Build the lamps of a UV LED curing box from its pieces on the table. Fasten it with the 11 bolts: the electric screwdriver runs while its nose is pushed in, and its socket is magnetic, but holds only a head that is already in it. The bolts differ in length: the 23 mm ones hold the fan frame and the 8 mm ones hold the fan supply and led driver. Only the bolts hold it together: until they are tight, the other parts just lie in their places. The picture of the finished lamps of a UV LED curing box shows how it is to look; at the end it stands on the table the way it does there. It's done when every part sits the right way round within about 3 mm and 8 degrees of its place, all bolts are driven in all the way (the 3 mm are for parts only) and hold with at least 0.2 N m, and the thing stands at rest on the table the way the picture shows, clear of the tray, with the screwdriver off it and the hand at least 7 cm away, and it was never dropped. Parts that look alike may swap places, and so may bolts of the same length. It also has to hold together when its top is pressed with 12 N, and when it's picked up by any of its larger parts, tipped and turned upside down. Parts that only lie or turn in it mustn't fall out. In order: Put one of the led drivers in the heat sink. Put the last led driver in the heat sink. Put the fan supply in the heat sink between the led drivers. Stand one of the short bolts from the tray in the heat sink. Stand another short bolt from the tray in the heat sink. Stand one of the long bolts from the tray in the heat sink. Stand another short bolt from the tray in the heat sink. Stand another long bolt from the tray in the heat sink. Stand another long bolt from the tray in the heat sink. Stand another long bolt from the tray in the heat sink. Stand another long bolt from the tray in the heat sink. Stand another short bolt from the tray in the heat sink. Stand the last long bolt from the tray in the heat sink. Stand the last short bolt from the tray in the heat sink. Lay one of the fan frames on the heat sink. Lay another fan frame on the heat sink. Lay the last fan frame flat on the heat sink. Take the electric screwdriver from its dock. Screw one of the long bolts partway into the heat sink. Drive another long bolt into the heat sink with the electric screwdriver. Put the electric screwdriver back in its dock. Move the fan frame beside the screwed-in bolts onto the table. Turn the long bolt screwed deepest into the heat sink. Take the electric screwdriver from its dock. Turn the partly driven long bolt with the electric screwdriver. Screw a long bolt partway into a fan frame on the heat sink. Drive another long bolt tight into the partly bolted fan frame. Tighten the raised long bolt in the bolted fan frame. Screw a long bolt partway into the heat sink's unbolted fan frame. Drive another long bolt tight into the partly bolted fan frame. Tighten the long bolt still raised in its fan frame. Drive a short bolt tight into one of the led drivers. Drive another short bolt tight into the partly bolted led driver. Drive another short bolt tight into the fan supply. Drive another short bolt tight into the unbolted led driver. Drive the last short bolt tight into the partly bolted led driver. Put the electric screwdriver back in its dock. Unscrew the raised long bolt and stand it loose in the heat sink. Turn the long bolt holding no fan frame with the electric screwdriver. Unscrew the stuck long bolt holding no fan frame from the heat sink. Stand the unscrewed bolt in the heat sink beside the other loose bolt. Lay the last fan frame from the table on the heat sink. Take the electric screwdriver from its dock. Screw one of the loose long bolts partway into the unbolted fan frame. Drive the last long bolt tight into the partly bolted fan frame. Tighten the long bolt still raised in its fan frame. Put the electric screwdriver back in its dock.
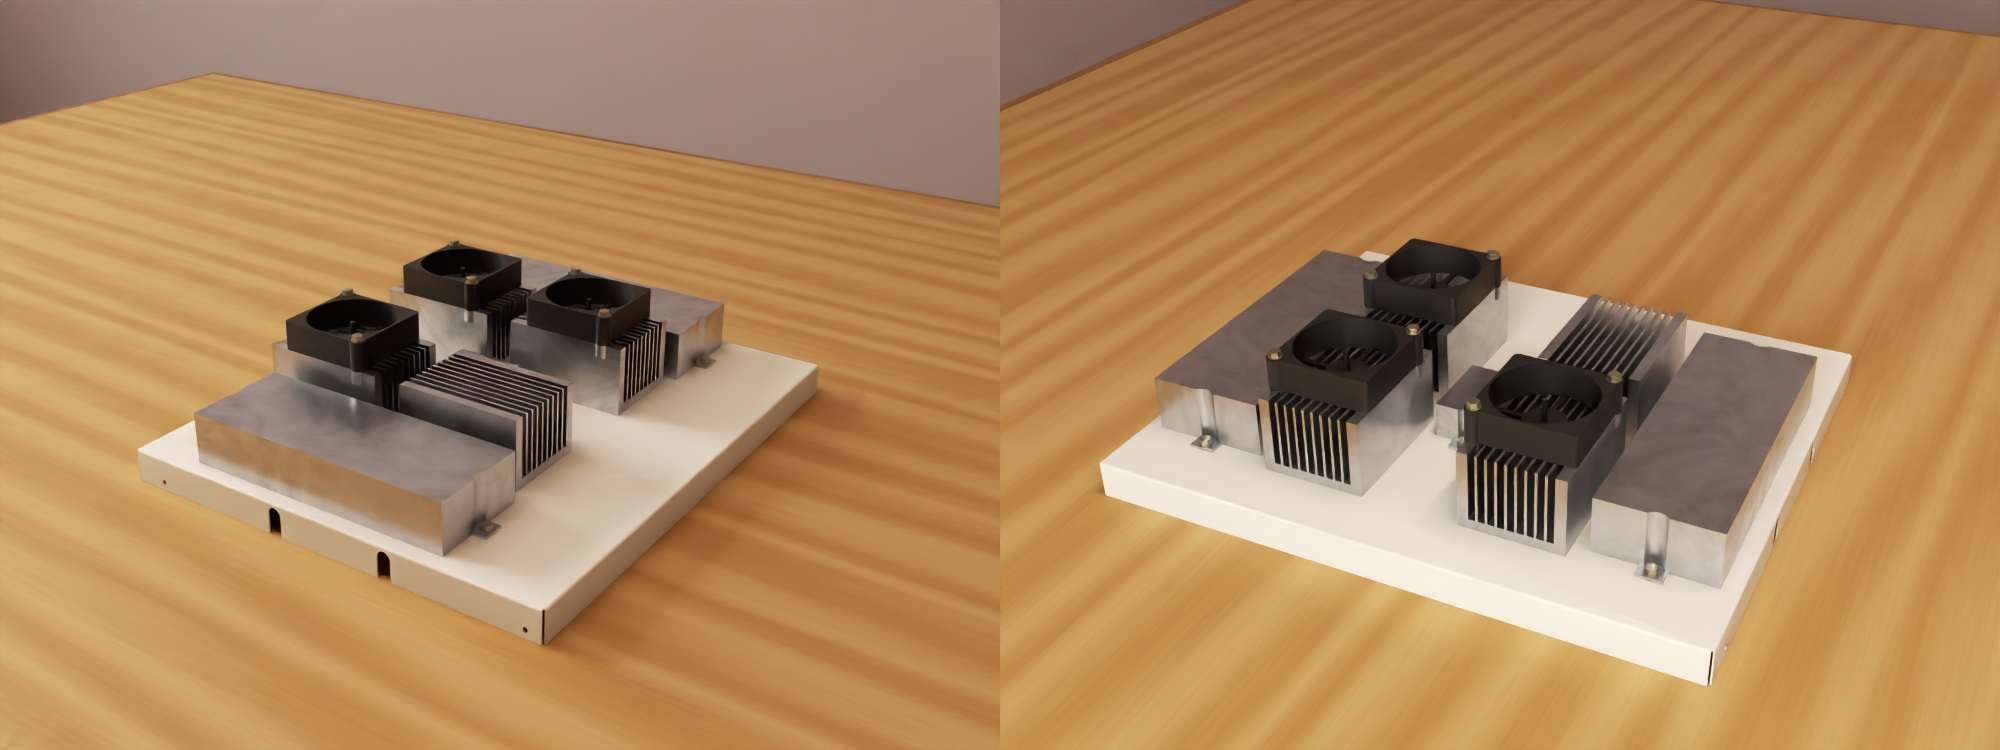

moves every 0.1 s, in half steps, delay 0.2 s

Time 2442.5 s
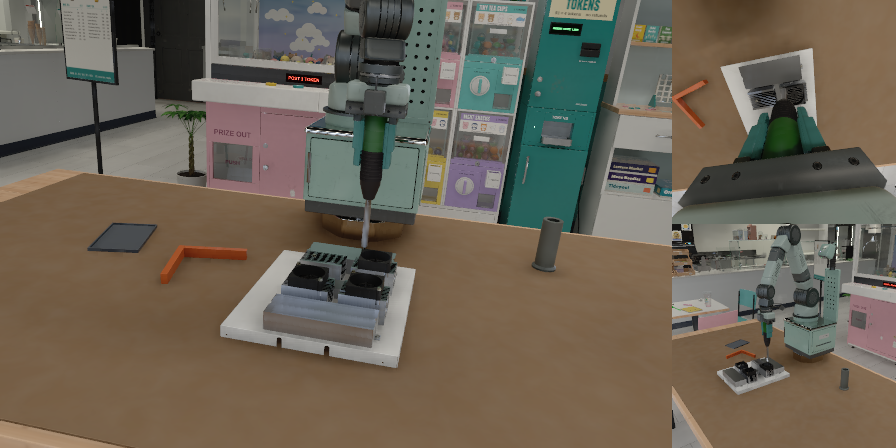C519 R517549471500600500598500480037e511425520

hold
hold
hold
hold
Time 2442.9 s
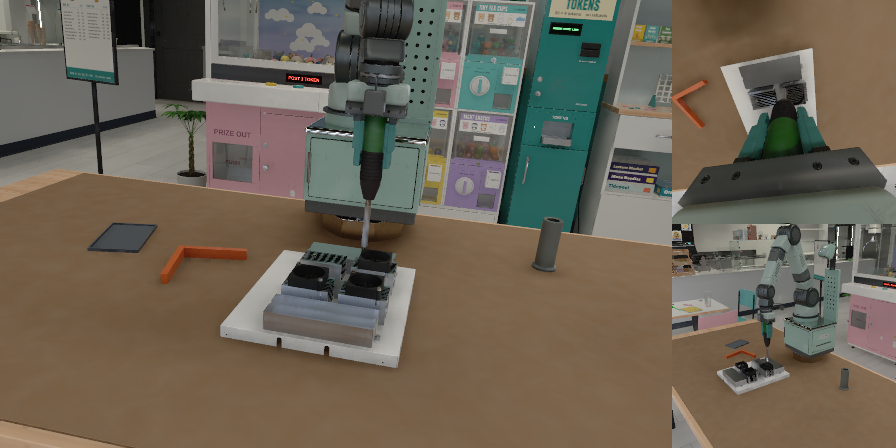C519 R517549471500600500598500480037e511425520

hold
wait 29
R500494500
R498480501
R487466499
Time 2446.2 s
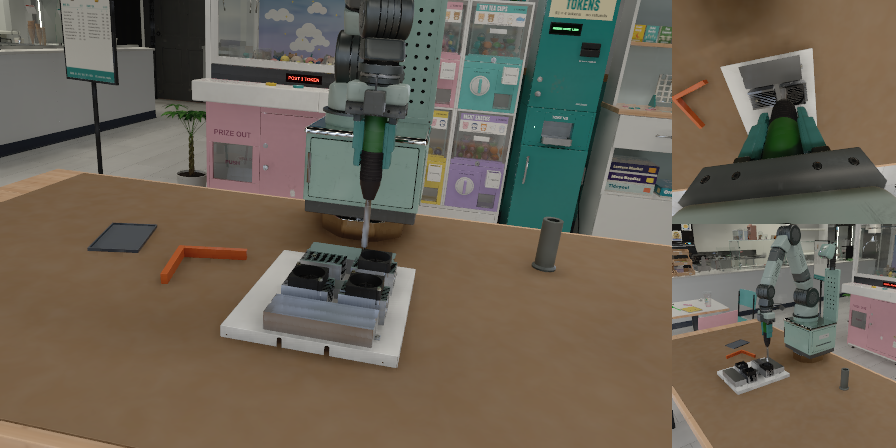C519 R517549471500600500598500480037e511425520

R467456494
R446462491
R428474494
R427488496
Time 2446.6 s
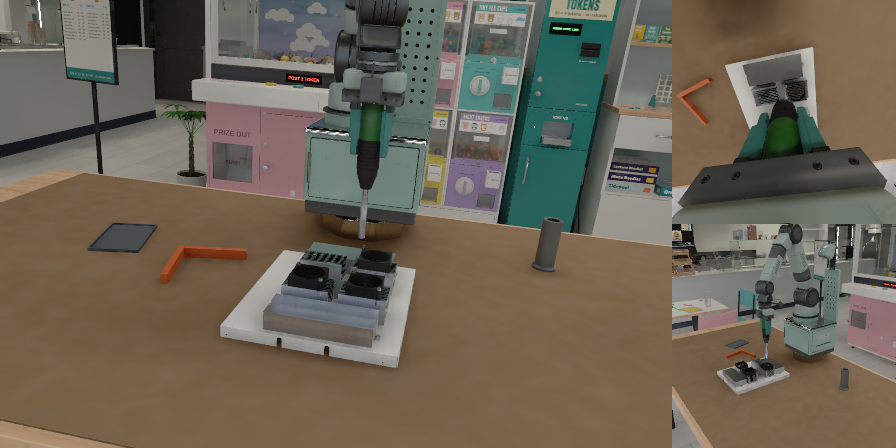C519 R512542470500600500598500480037e510423526

R431500499
R447510500
R468518500
R487518499
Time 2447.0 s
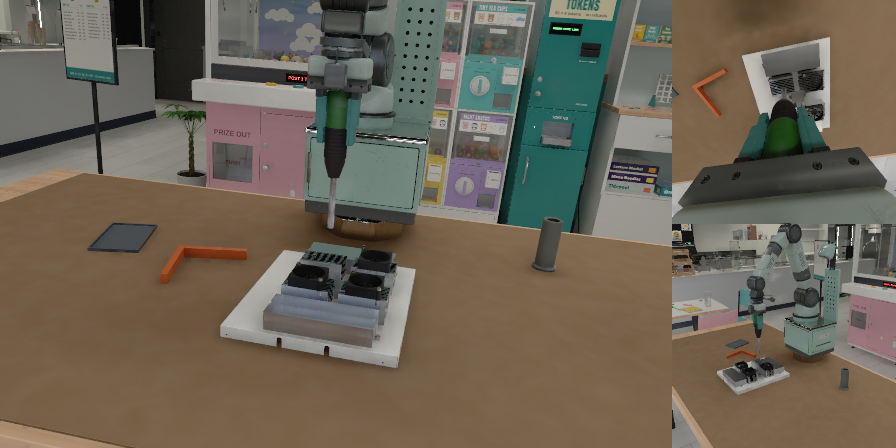C519 R498541469500600500598500480037e505423525

R496512498
R500504500
R500502500
R500504500
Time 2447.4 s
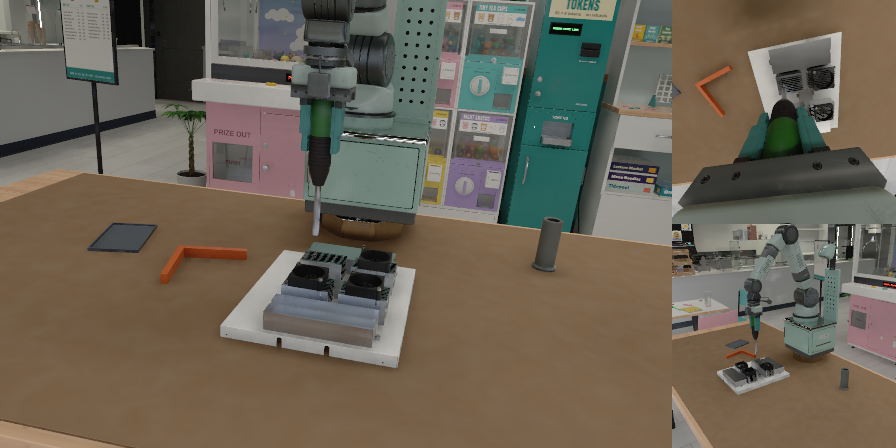C519 R495544469500600500598500480037e504424523

R499504498
R499502498
hold
hold
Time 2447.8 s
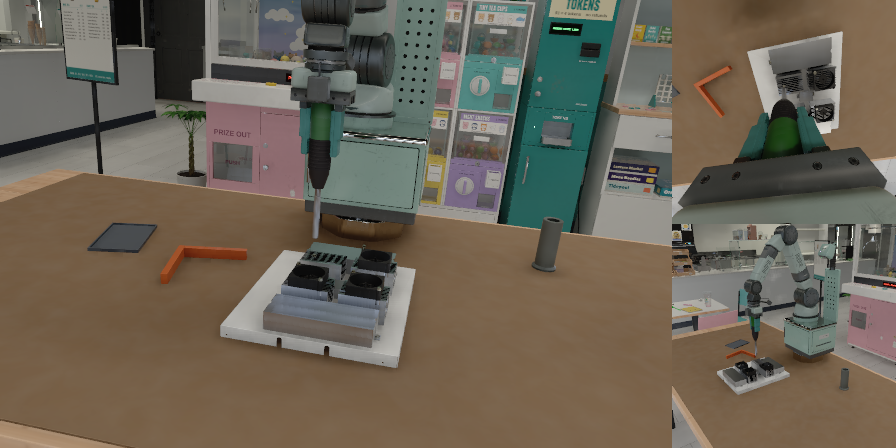C519 R495545469500600500598500480037e504425522

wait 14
R501502502
R501510502
R501516502
R501520502
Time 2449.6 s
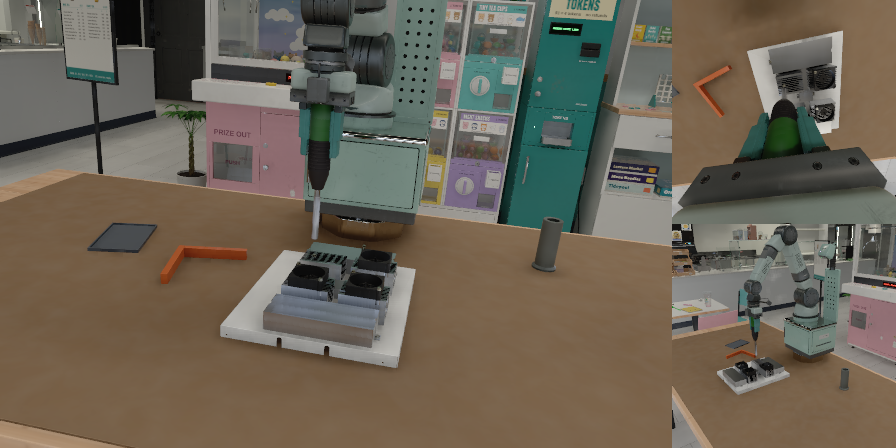C519 R495546469500600500598500480037e504425521

R501520502
R501518502
R500514500
R499510498
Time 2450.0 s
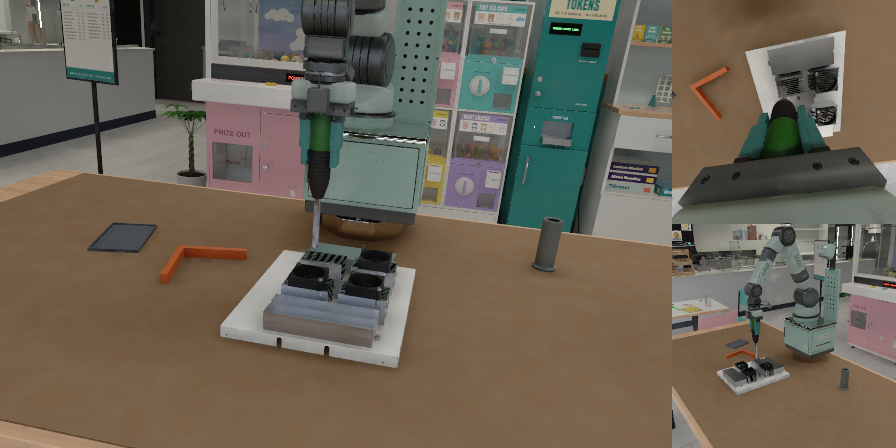C519 R495550469500600500598500480037e503427517

R499506498
R502504499
R500506500
R500506500
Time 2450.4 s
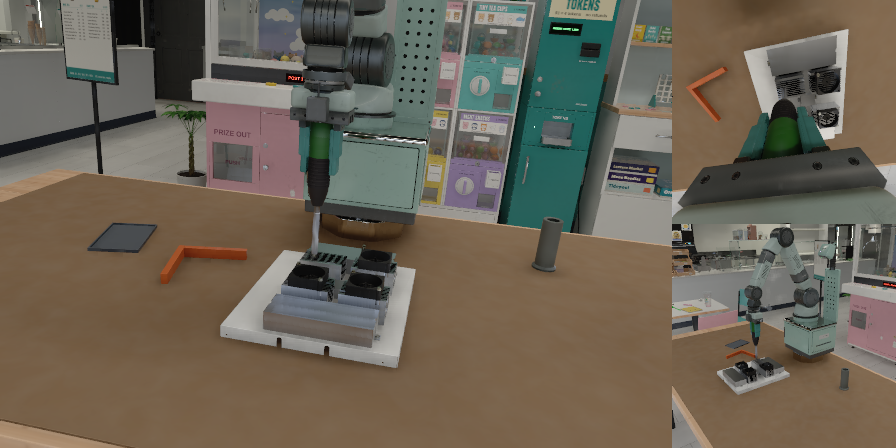C519 R495553469500600500598500480037e503428516

R500508500
R501510502
hold
R501506502
